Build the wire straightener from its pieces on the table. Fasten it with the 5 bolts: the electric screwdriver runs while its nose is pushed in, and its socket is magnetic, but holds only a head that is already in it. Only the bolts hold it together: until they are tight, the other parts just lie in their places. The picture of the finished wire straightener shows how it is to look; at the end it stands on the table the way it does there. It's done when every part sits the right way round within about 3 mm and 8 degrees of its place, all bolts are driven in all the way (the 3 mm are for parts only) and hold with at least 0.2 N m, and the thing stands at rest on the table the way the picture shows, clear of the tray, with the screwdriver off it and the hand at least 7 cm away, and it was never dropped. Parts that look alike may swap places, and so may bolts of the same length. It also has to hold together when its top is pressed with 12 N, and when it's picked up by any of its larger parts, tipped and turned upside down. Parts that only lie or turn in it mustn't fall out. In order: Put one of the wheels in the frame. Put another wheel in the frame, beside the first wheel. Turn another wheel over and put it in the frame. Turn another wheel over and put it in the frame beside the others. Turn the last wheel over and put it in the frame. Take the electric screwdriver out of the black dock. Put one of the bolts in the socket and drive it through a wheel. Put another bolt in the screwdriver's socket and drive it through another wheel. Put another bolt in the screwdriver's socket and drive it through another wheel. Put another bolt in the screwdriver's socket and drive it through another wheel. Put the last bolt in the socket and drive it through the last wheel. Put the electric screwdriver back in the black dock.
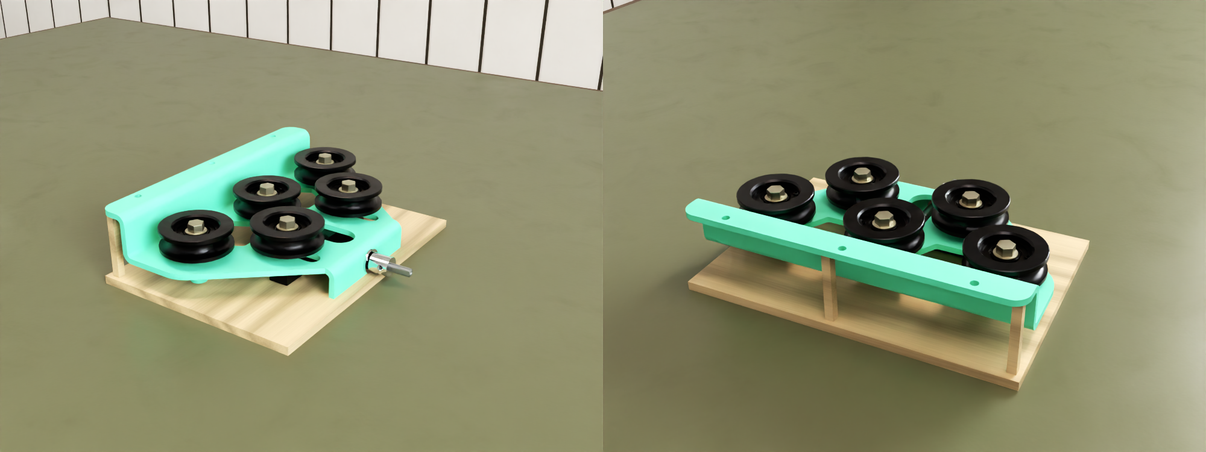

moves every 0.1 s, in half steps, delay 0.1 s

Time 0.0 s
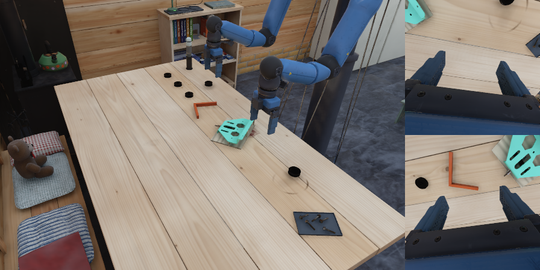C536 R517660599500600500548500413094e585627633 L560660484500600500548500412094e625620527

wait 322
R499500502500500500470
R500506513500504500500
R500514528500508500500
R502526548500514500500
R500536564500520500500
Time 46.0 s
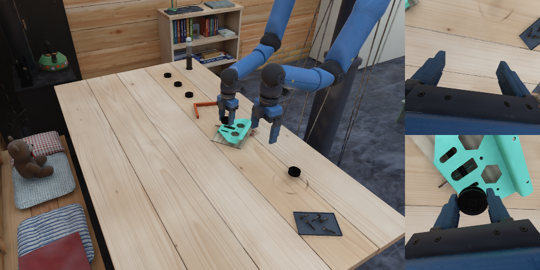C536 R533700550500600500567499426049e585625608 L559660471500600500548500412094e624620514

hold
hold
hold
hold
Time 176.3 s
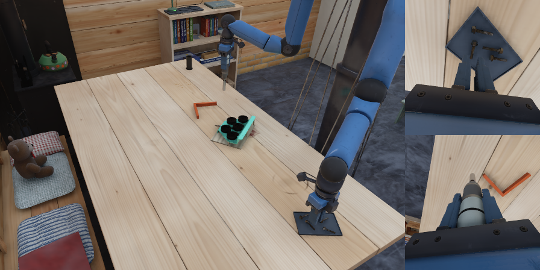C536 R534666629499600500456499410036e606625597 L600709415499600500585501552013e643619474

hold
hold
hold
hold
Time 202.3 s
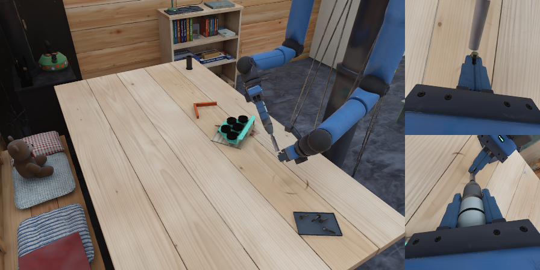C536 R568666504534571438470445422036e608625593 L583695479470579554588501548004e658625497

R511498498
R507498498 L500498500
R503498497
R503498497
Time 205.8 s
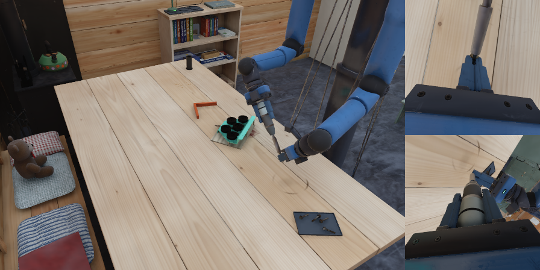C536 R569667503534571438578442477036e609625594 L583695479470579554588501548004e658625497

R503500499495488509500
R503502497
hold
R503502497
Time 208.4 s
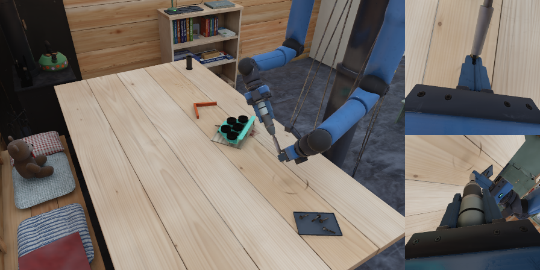C536 R570667504534570438585448489036e609625594 L583695479470579554588501548004e658625497

R496488500
R496488499
R496492499
hold
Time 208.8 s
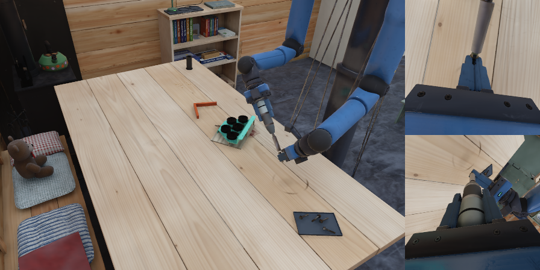C536 R569665504535570438585448489036e608625593 L582695479470579554588501548004e658625497

hold
hold
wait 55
R502500501
R502504501
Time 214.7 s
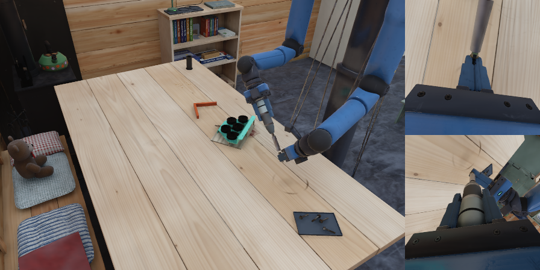C536 R569665504535570438585448489036e608625593 L582695479470579554588501548004e658625497

R502504501
R502500501
R502500501
R503502499
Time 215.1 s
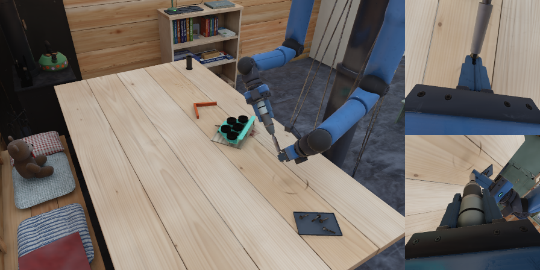C536 R569666504535570438585448489036e608625593 L582695479470579554588501548004e658625497

hold
R503498499
hold
R500498500
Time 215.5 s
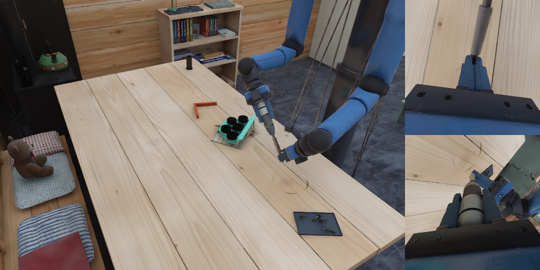C536 R569667503534570438585448488036e608625593 L583695479470579554588501548004e658625497

R498498499
hold
hold
R501498503
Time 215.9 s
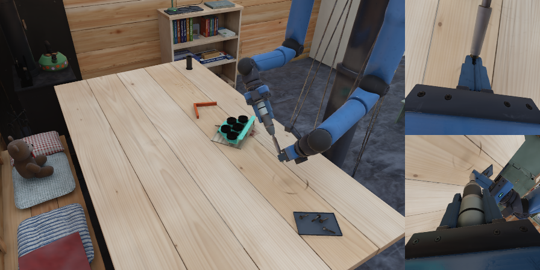C536 R569667503535570438585448489036e608625593 L582695479470579554587501548004e658625497

R502498501
hold
R502498501505508493500
R502498501508518484500
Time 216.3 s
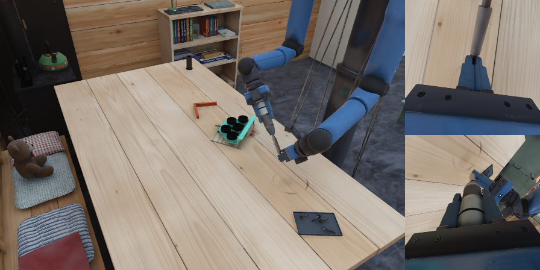C536 R569667503535570438584448487036e608625593 L583695479470579554588501548004e658625497

R502498501510524478500
R502498501513526477500
R502498501513526477500
R502498501511526476500
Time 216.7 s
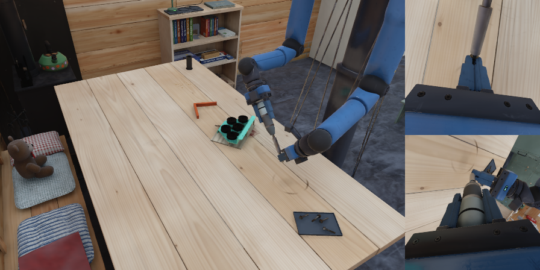C536 R569667503534570438571437467036e609625594 L583695479470579554588501548004e658625497

R502498501511526476500
R501498498513524477500
R501498498513524477500
R503500499512526474500
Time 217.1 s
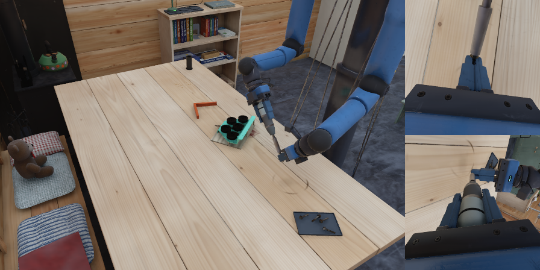C536 R569667503534571438550431449036e609625594 L583695479470579554588501548004e658625497

R502500501511526476500
R502498501511526476500
R502498501511526476500
R502498501513526477500
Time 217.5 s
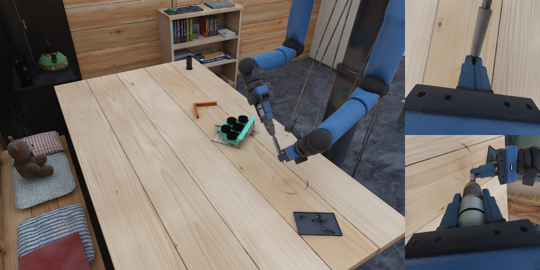C536 R570667503534570437525429434036e609625594 L583695479470579554588501548004e658625497

R500498500513526477500
R500498500511524476500
R500498500511526476500
R500496500513526477500
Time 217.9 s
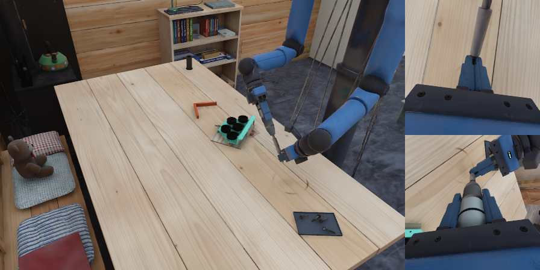C536 R570667503534570437498434425036e609625594 L583695479470579554588501548004e658625497

R500496500513526477500
R502498501511526476500
R502498501508518484500
R503500499503508492500
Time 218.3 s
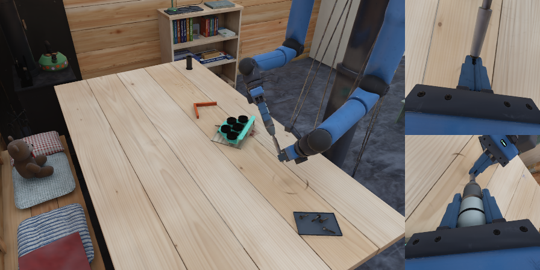C536 R570667503534571438472444422036e609625594 L583695479470579554588501548004e658625497

hold
R501502498
R501500498
hold
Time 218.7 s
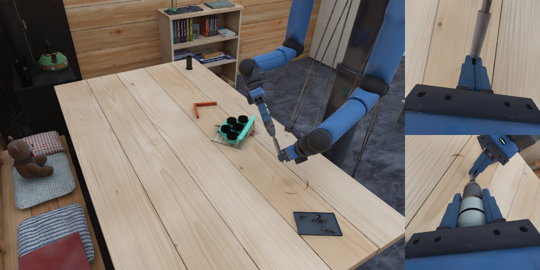C536 R570668503534570437470445422036e609625594 L583695479470579554588501548004e658625497

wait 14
L500502500500500500515
hold
hold
hold
